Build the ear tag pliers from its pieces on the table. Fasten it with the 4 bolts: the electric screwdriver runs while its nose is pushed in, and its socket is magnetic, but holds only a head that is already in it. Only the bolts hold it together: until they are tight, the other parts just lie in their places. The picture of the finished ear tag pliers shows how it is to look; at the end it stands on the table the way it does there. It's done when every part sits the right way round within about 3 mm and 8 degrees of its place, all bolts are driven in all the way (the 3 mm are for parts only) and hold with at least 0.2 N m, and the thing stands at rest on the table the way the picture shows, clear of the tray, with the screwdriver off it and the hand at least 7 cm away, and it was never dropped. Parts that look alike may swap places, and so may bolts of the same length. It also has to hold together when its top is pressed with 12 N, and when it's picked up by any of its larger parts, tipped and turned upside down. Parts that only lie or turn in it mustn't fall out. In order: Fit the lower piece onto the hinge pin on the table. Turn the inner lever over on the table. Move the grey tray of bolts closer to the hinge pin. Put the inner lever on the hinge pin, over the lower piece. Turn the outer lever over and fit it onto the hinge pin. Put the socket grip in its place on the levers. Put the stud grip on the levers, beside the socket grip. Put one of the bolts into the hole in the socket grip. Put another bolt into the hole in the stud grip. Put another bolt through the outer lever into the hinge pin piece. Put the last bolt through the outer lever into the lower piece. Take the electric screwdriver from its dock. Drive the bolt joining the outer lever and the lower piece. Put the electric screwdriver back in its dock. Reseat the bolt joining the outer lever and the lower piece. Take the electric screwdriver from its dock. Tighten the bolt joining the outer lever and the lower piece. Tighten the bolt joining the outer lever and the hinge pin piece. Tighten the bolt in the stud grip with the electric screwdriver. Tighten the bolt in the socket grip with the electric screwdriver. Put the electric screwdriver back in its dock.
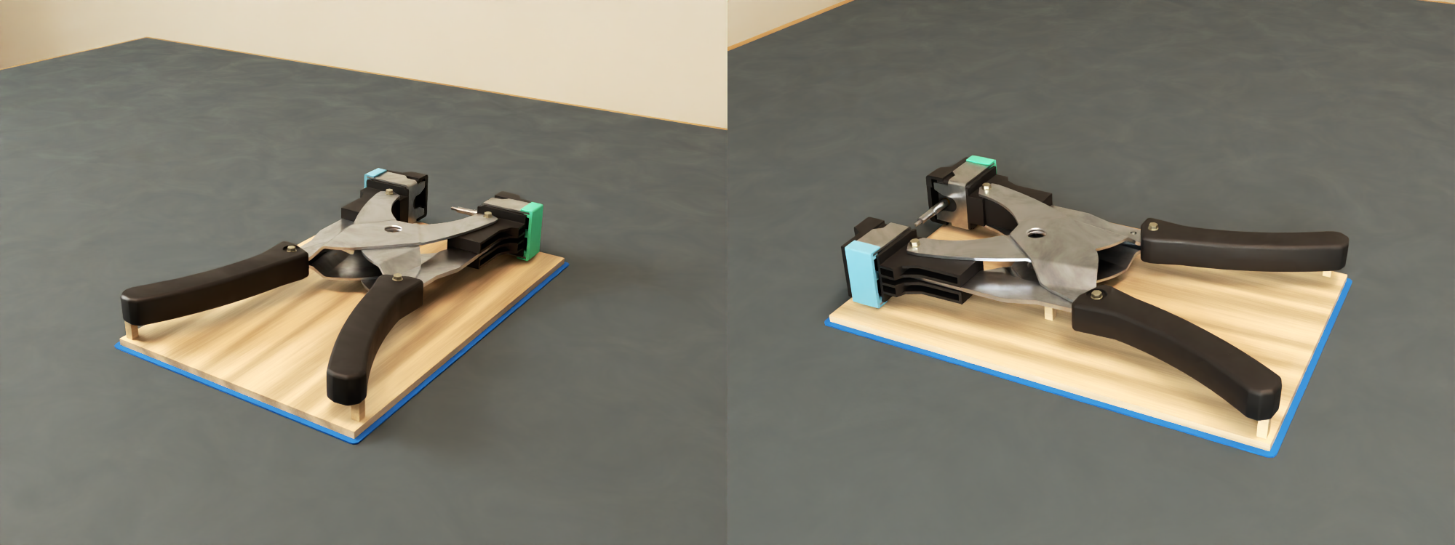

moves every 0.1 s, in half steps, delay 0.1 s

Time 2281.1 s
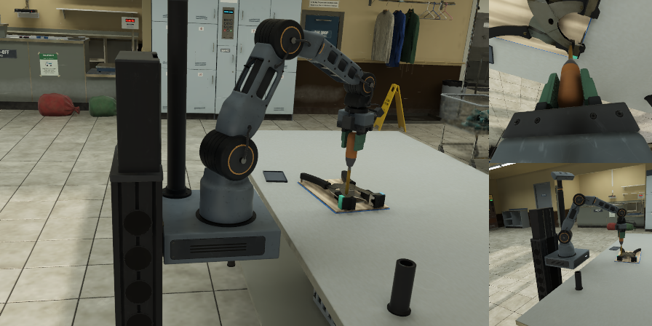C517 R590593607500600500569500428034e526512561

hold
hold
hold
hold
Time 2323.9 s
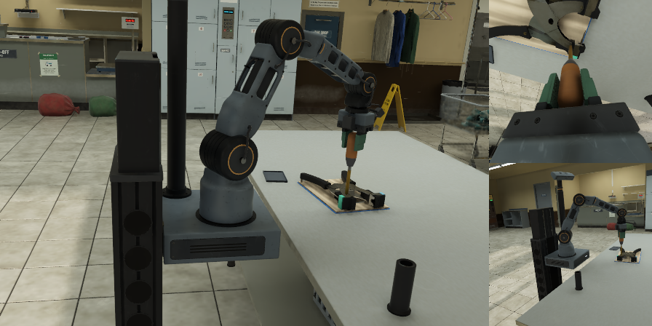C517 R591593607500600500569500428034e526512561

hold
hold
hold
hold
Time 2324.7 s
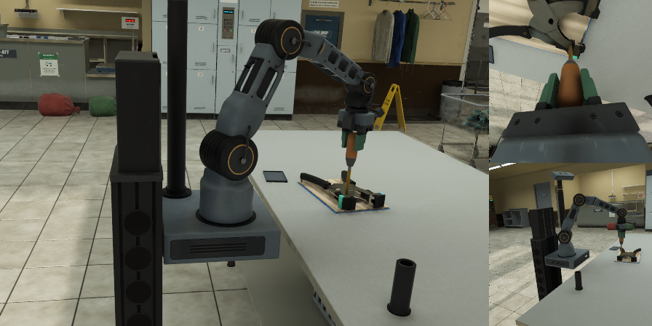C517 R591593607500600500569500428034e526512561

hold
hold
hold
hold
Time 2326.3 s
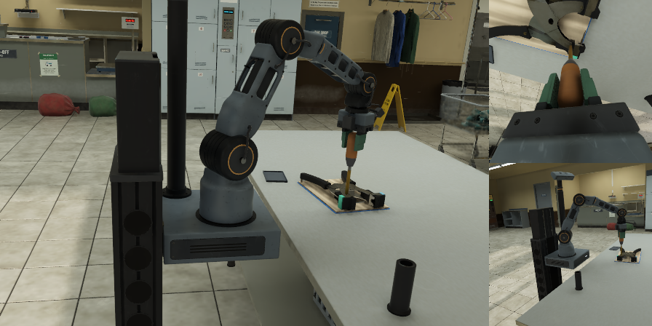C517 R591593607500600500569500428034e526512561

hold
hold
hold
hold
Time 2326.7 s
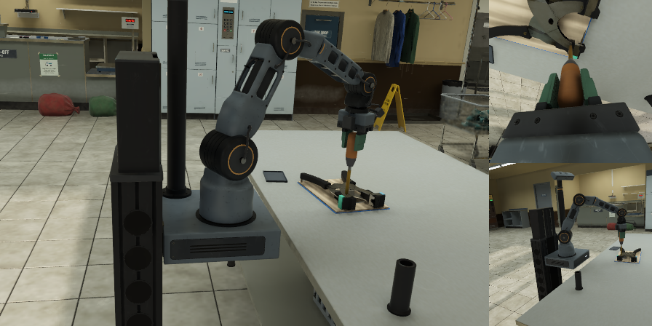C517 R591593607500600500569500428034e526512561

hold
hold
hold
hold
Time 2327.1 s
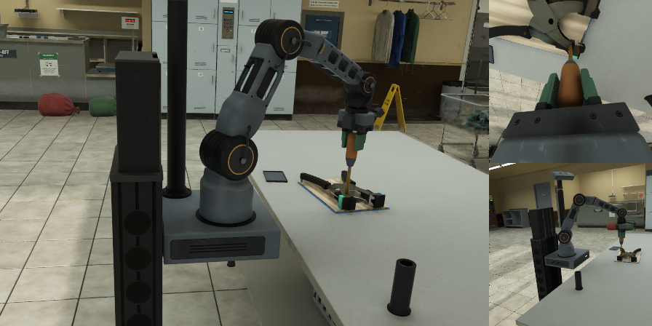C517 R591593607500600500569500428034e526512561

hold
hold
hold
hold
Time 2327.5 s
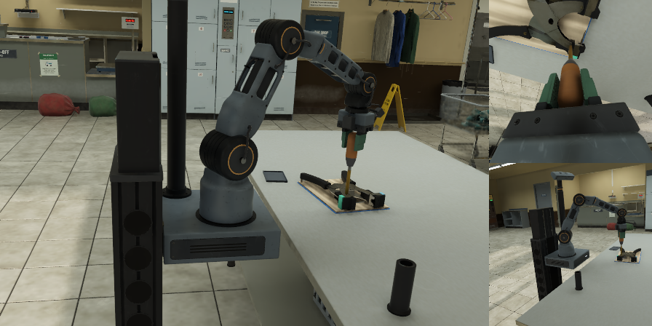C517 R591593607500600500569500428034e526512561

hold
hold
hold
hold
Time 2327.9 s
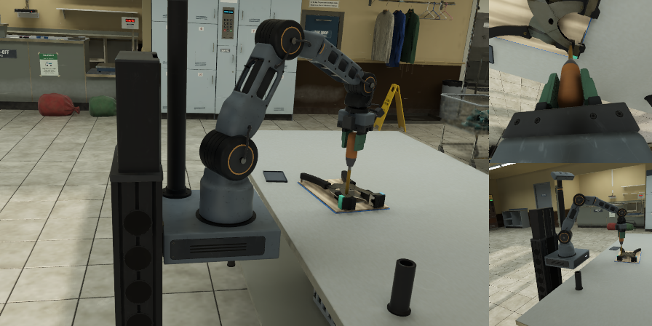C517 R591593607500600500569500428034e526512561

hold
hold
hold
hold
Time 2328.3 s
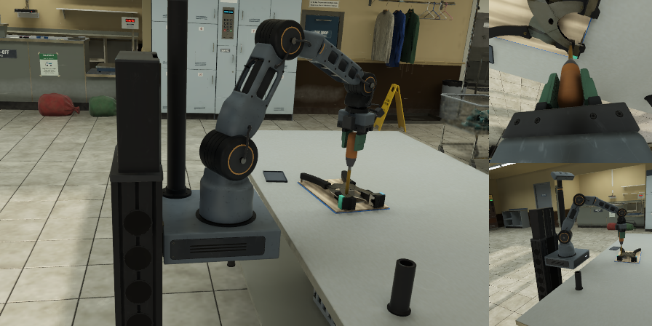C517 R591593607500600500569500428034e526512561

hold
hold
hold
hold
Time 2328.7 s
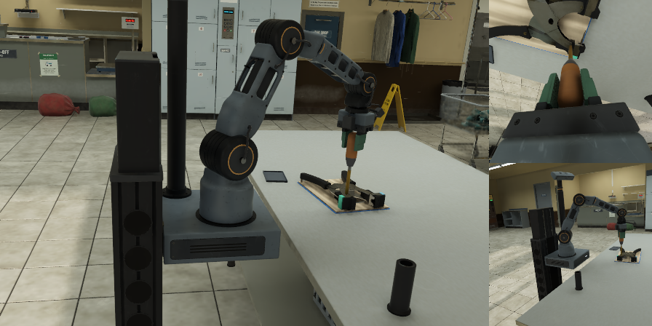C517 R591593607500600500569500428034e526512561

hold
hold
hold
hold
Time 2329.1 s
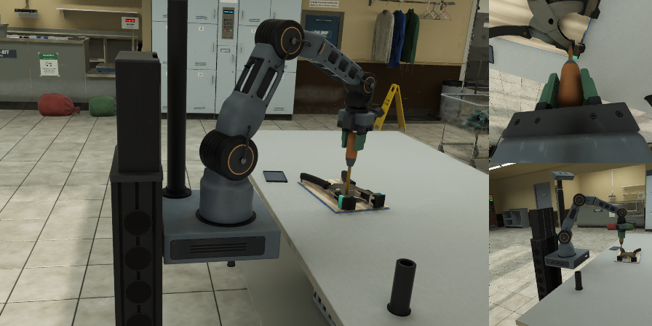C517 R591593607500600500569500428034e526512561

hold
hold
hold
hold
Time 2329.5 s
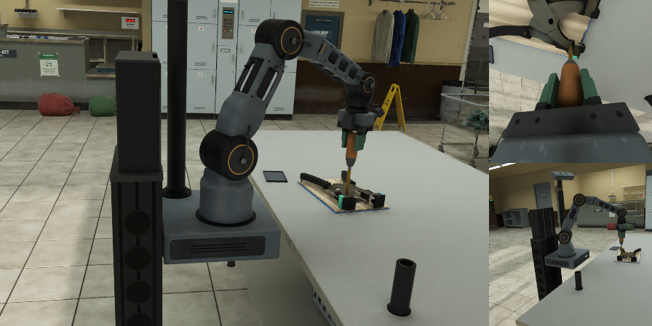C517 R591593607500600500569500428034e526512561

hold
hold
hold
hold
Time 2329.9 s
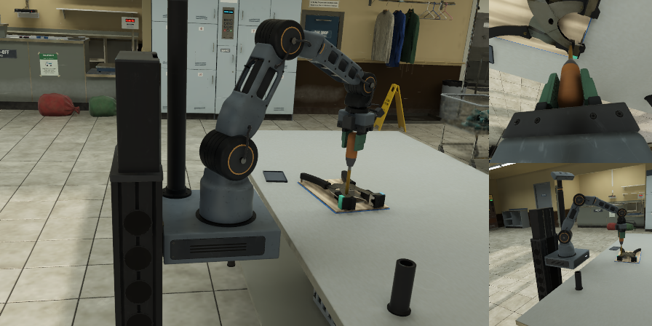C517 R591593607500600500569500428034e526512561

hold
hold
hold
hold
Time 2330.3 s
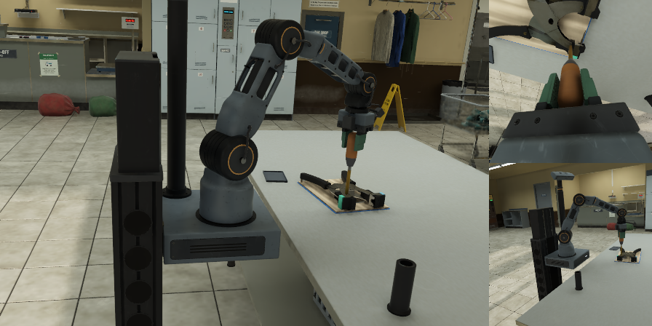C517 R591593607500600500569500428034e526512561

hold
hold
hold
hold
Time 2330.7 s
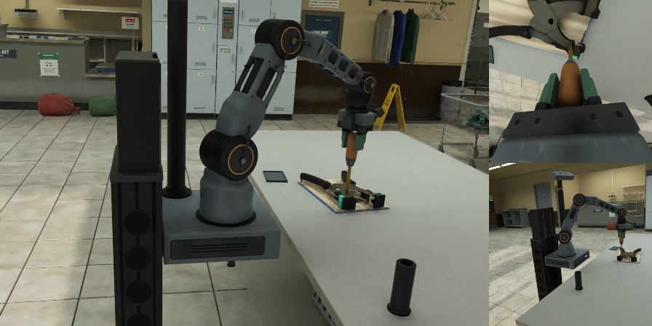C517 R591593607500600500569500428034e526512561

hold
hold
hold
hold
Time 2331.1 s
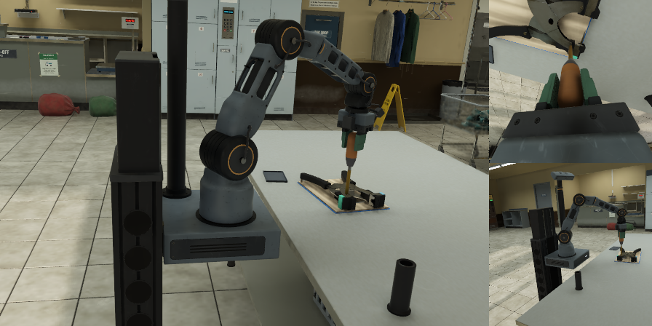C517 R591593607500600500569500428034e526512561

hold
hold
hold
hold
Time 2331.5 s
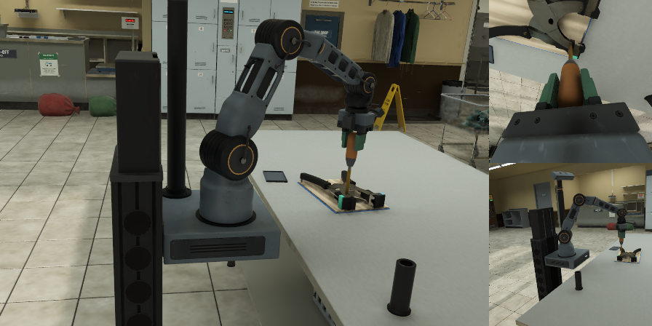C517 R591593607500600500569500428034e526512561

hold
hold
hold
hold
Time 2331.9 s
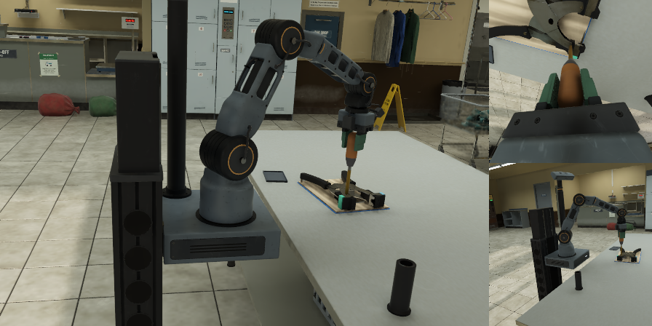C517 R591593607500600500569500428034e526512561

hold
hold
hold
hold
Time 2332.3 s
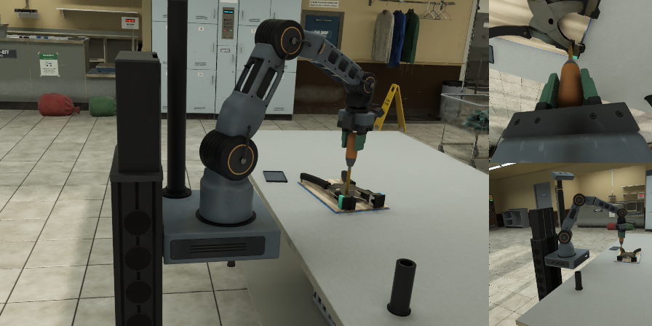C517 R591593607500600500569500428034e526512561

hold
hold
hold
hold
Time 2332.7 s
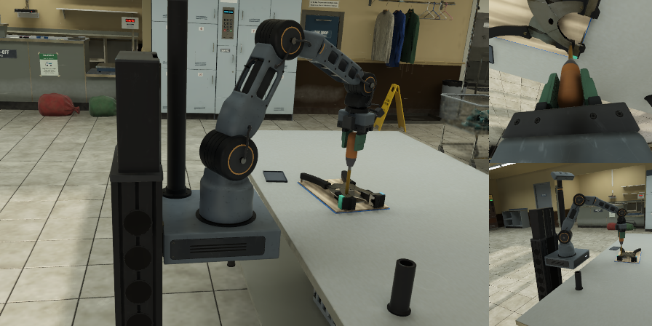C517 R591593607500600500569500428034e526512561

hold
hold
hold
hold
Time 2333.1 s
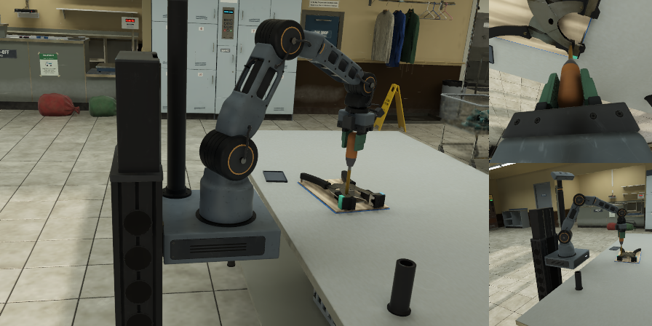C517 R591593607500600500569500428034e526512561

hold
hold
hold
hold
